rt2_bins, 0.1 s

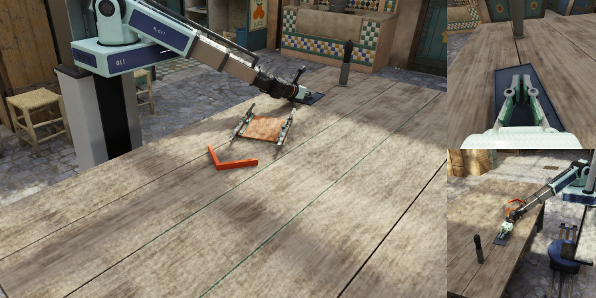R 526 621 19, 14 93 -34, 99 -15 0, 6. Base. Camera 1292 -750 610, -60 63 -50, 73 68 0

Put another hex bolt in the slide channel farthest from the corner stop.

0 128 128 130 128 128 128 236 128 128 128
